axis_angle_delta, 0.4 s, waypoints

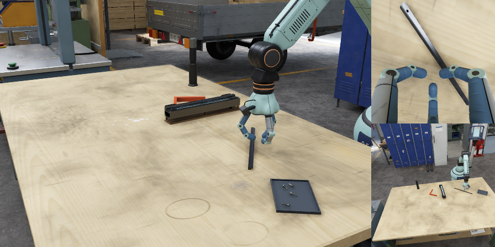R 478 -51 34, 0 1 -100, -18 -98 -1, 28, tips 0 -22 133, 19 11 133, -19 11 132. Base. Camera 1168 827 489, -42 -84 -34, -89 45 -1

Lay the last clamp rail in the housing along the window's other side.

position: 0.3 -0.1 -0.3; rotation: -0.01 0.00 -1.00 29.7; gripper: 2.8; thumb: 0.0 0.0 0.0; index: 0.0 0.0 0.0; middle: 0.0 0.1 0.0
base: 0.0 0.0 0.0
